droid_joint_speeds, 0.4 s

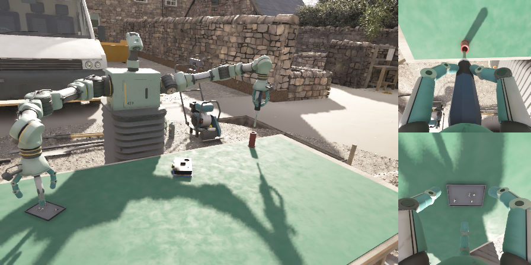R joints 88 50 -90 48 -124 106 -45, 580 -512 87, 0 0 -100, -99 -17 0, 100, tips 0 -58 147, 50 29 147, -50 29 147. L joints 141 75 -126 65 -136 137 -127, 386 652 276, 0 0 -100, 47 -88 0, 26, tips 0 19 143, 18 -11 144, -20 -12 145. Torso joints 282. Base. Camera 1522 -455 650, -80 49 -35, 50 86 7

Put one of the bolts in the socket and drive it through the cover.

[-0.03, 0.00, 0.02, 0.05, -0.01, -0.02, 0.17, 0.47, 0.000, 0.031, 0.002, -0.029, -0.016, 0.000, 0.029, -0.016, 0.000, 0.00, 0.00, 0.00, 0.00, 0.00, 0.00, 0.00, 0.92, 0.000, 0.000, 0.000, 0.000, 0.000, 0.000, 0.000, 0.000, 0.000, 0.000, 0.000, 0.000, 0.000]
